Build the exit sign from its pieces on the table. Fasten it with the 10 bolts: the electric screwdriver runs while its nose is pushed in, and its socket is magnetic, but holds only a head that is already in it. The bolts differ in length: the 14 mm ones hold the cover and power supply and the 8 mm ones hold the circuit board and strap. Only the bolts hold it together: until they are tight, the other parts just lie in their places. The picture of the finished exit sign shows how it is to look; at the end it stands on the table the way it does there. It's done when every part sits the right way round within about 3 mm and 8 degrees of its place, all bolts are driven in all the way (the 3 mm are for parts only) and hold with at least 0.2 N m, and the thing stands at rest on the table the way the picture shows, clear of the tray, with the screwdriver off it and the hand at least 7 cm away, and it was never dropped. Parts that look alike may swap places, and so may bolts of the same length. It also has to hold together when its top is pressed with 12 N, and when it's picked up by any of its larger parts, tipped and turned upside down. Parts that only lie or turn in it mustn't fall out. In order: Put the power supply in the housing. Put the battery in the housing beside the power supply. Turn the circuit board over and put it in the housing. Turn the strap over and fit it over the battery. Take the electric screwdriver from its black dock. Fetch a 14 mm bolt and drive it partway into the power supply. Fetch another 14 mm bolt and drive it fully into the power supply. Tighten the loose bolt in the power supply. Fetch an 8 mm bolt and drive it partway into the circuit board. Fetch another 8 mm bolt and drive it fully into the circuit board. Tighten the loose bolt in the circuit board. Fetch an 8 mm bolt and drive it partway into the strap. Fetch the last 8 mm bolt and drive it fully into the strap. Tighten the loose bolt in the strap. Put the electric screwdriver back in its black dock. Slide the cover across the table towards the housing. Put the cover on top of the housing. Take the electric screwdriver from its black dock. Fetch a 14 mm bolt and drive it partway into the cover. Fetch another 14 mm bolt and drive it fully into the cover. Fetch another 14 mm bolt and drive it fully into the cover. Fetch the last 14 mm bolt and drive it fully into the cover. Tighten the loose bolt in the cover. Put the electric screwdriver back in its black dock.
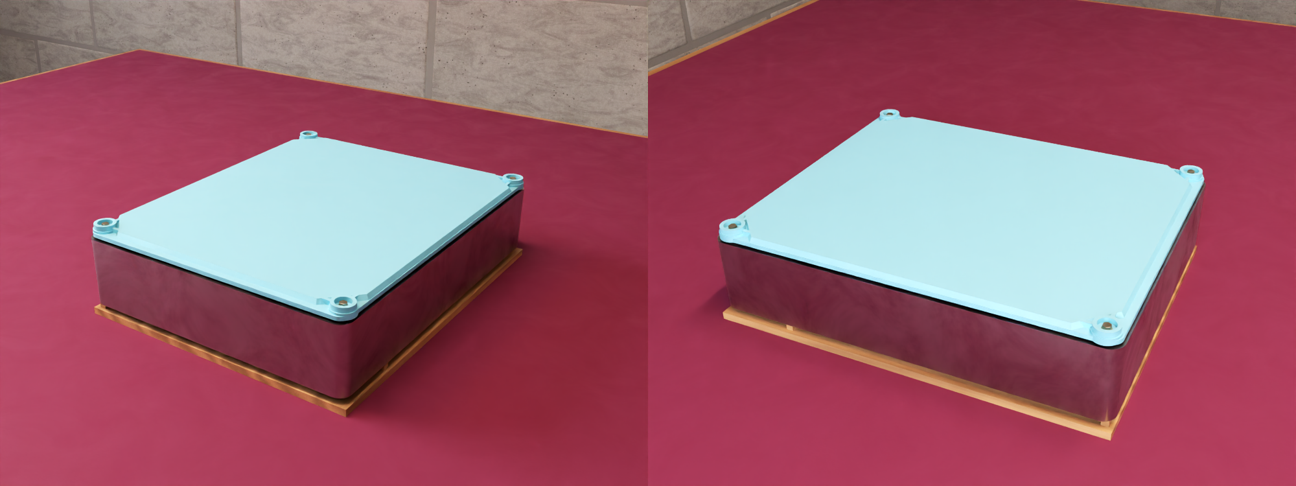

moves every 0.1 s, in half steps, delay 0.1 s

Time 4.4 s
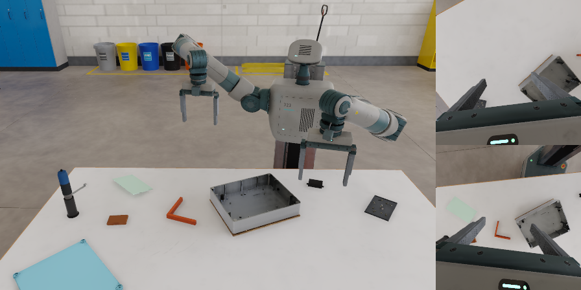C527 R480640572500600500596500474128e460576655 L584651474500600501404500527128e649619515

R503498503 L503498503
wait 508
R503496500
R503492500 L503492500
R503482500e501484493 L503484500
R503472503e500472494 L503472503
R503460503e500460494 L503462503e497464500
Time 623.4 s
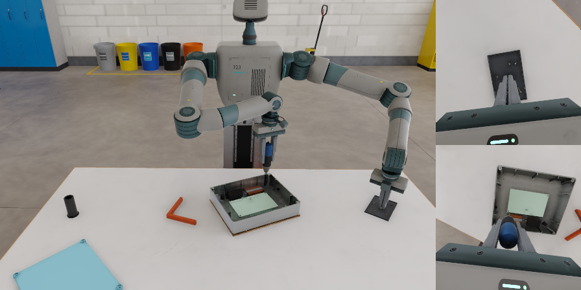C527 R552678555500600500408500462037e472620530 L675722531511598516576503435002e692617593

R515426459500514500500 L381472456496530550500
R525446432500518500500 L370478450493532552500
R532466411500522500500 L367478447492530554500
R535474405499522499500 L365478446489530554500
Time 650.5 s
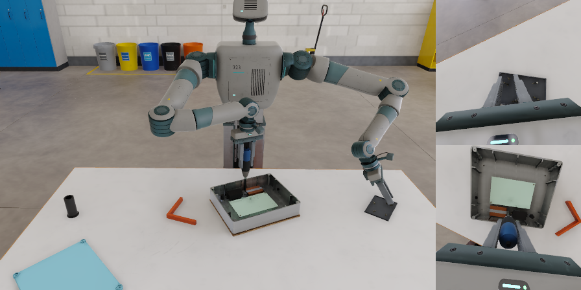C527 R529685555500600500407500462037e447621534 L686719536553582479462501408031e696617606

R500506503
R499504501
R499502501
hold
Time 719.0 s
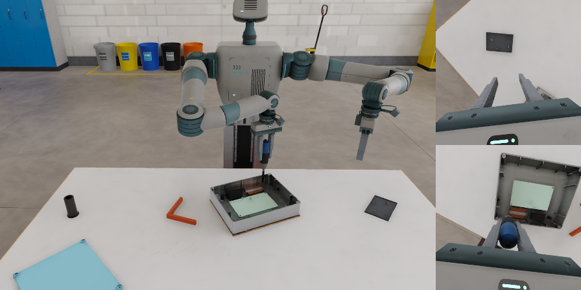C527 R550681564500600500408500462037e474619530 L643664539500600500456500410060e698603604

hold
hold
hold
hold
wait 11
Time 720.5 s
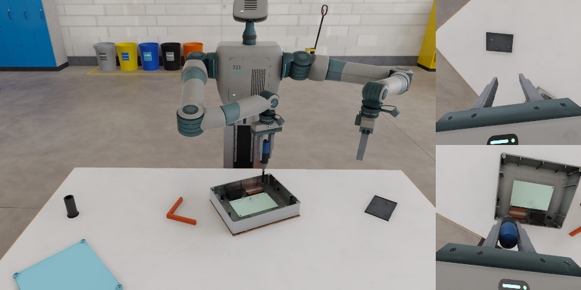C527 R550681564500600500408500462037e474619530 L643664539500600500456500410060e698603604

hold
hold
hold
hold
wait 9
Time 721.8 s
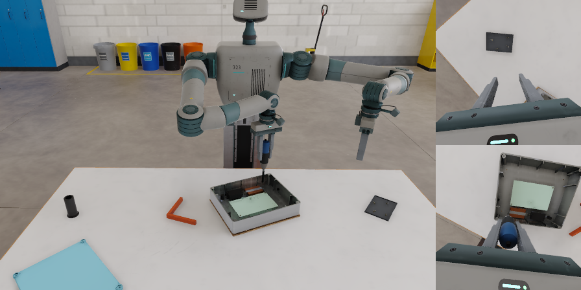C527 R550681564500600500408500462037e474619530 L643664539500600500456500410060e698603604

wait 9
R499498501
hold
R499502501
R500506500
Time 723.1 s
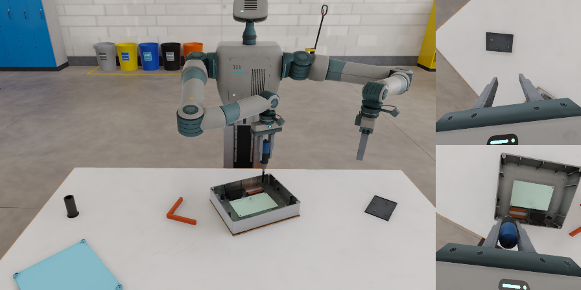C527 R550681564500600500408500462037e474619530 L643664539500600500456500410060e698603604

R501510501
R503512500
R501514501
R500514500
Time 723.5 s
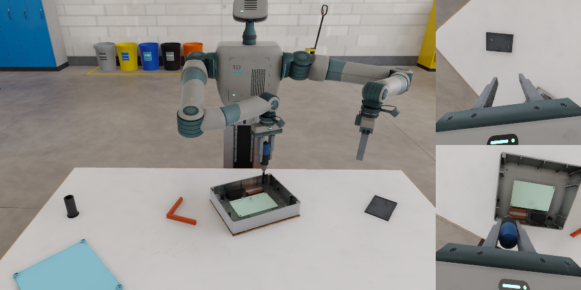C527 R551683564500600500408500462037e474621530 L643664539500600500456500410060e698603604

R500512500
R497508500
R497506500
R497504503
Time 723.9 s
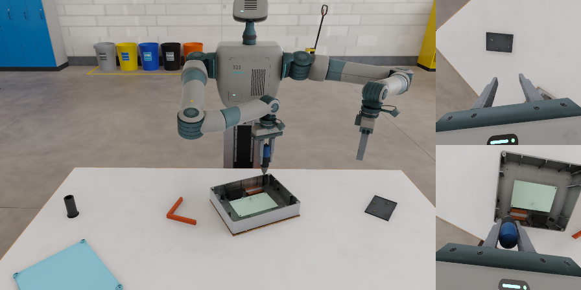C527 R551686564500600500408500462037e474622530 L643664539500600500456500410060e698603604

R497502503
R499500504
hold
R499498501
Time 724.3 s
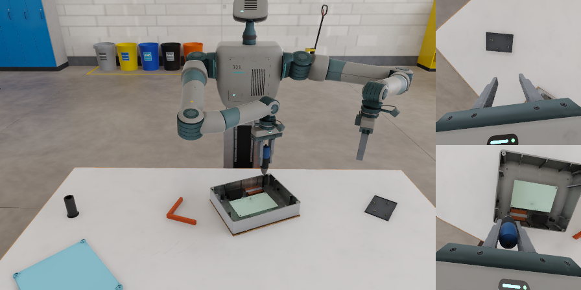C527 R551687564500600500408500462037e473623531 L643664539500600500456500410060e698603604

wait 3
R497496503
R499498504
R497498506
hold
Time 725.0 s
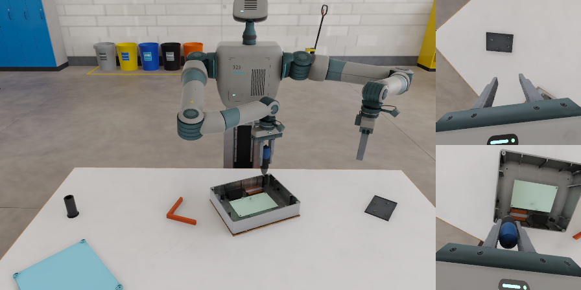C527 R551687564500600500408500462037e473623531 L643664539500600500456500410060e698603604

R500496503
R501496501
R503496500
R500496500
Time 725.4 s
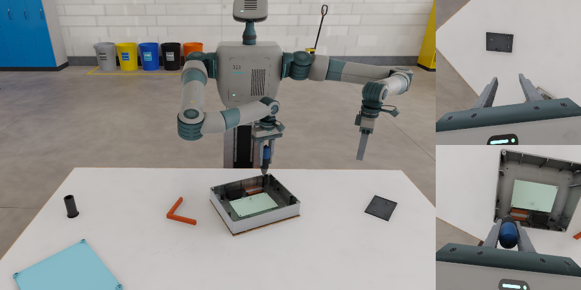C527 R551687564500600500408500462037e474624531 L643664539500600500456500410060e698603604

R499496499
R496496499
R496496501
R496496504
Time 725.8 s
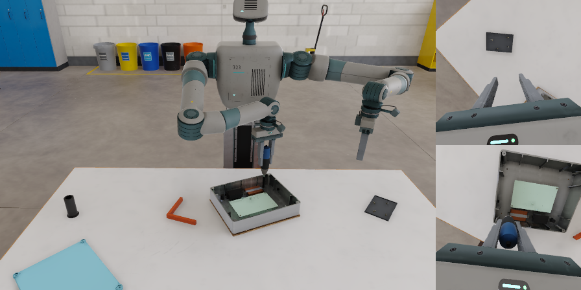C527 R551687563500600500408500462037e474624531 L643664539500600500456500410060e698603604

hold
R497496506
hold
hold
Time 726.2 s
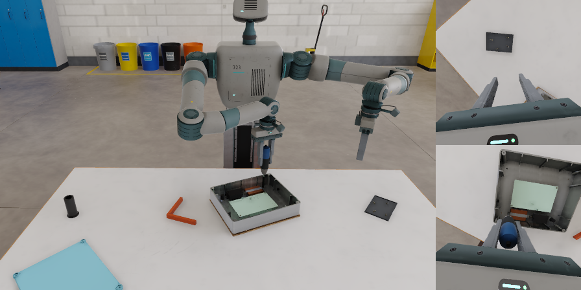C527 R551687564500600500408500462037e473624531 L643664539500600500456500410060e698603604

R499496501
hold
R499496499
hold
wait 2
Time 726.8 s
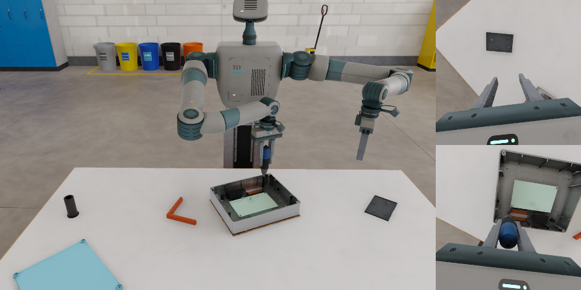C527 R551687563500600500408500462037e473624531 L643664539500600500456500410060e698603604

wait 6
R499498504
hold
hold
R500498503
hold
R500500503
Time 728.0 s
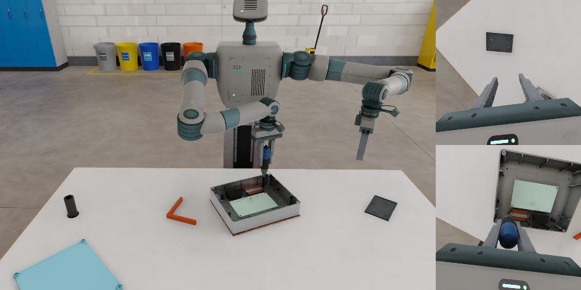C527 R551688564500600500408500462037e474624531 L643664539500600500456500410060e698603604

R499502501
R499502501
R499500501
R499500501
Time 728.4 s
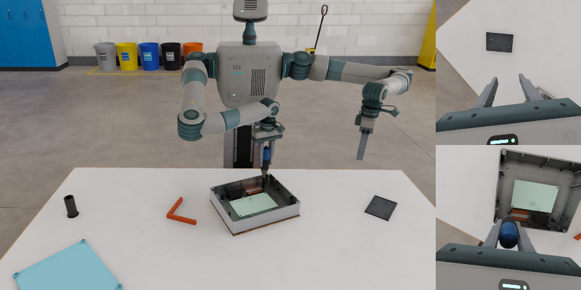C527 R551688564500600500408500462037e474624531 L643664539500600500456500410060e698603604

hold
hold
hold
R499496501
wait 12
R499498501
R499504501
R497508503
hold
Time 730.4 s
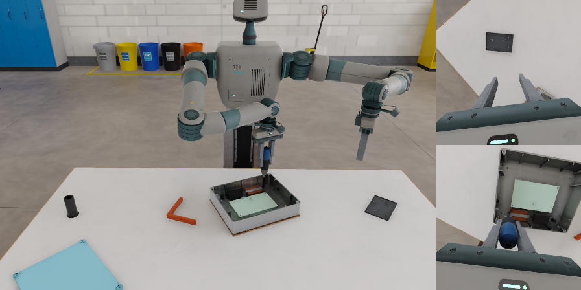C527 R551688564500600500408500462037e474624531 L643664539500600500456500410060e698603604

hold
hold
hold
hold
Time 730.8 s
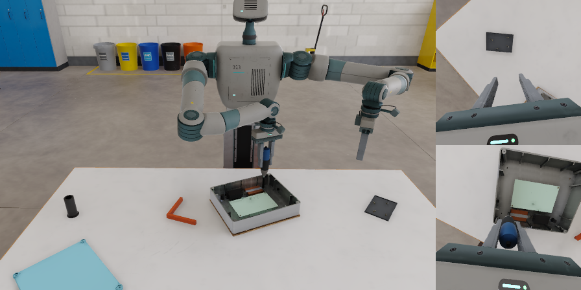C527 R551689564500600500408500462037e474625531 L643664539500600500456500410060e698603604

hold
hold
hold
hold
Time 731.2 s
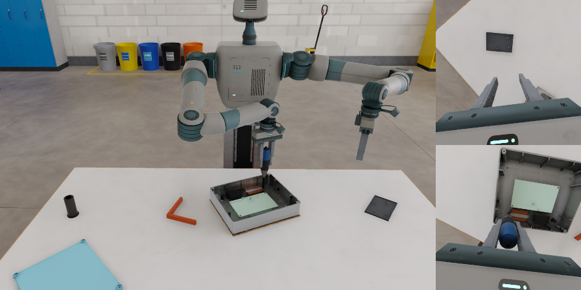C527 R551689564500600500408500462037e474625531 L643664539500600500456500410060e698603604

hold
hold
hold
hold
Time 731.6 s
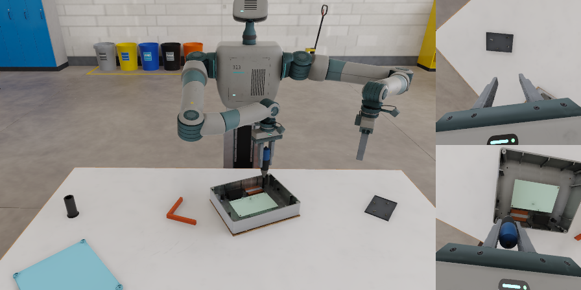C527 R551689564500600500408500462037e474625531 L643664539500600500456500410060e698603604

hold
hold
hold
hold
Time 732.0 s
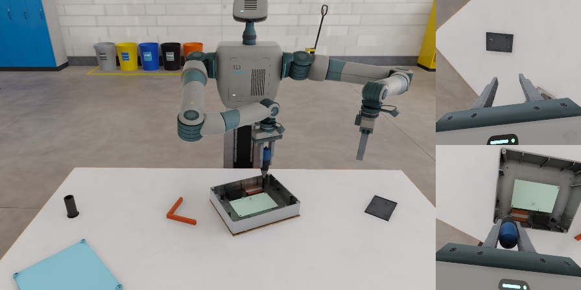C527 R551689564500600500408500462037e474625531 L643664539500600500456500410060e698603604

hold
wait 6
R499498501
R499496501
hold
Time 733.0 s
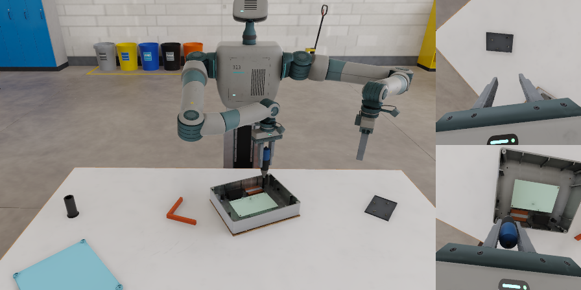C527 R551689564500600500408500462037e474625531 L643664539500600500456500410060e698603604

hold
R497498503
hold
hold
hold
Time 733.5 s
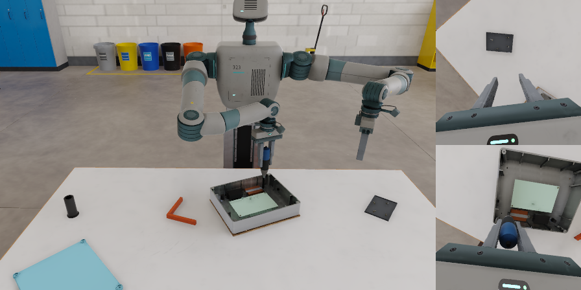C527 R551689564500600500408500462037e474625531 L643664539500600500456500410060e698603604

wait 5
R499500501
R499502501
R499504501
hold
R499504501
R499504501
hold
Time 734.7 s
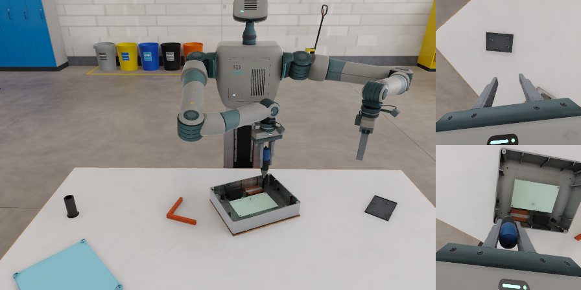C527 R551689564500600500408500462037e474625531 L643664539500600500456500410060e698603604

R499504501
hold
R499504501
hold
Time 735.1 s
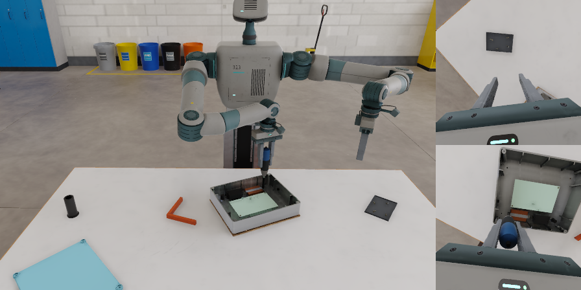C527 R551689564500600500408500462037e474625531 L643664539500600500456500410060e698603604

R497506503
hold
R497504503
hold
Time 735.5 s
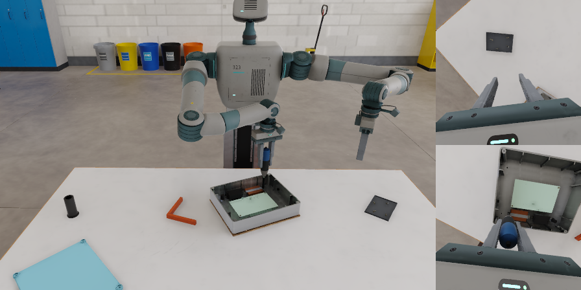C527 R551690564500600499408500462037e474625531 L643664539500600500456500410060e698603604

R499504501
hold
hold
hold
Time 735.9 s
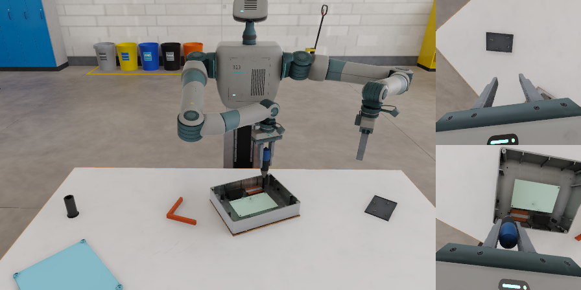C527 R551690564500600500408500462037e474625531 L643664539500600500456500410060e698603604

hold
R499504501
hold
hold
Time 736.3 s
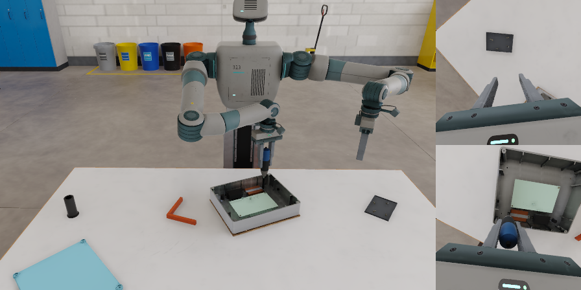C527 R551690564500600500408500462037e474625531 L643664539500600500456500410060e698603604

hold
R497506503
hold
R497504503
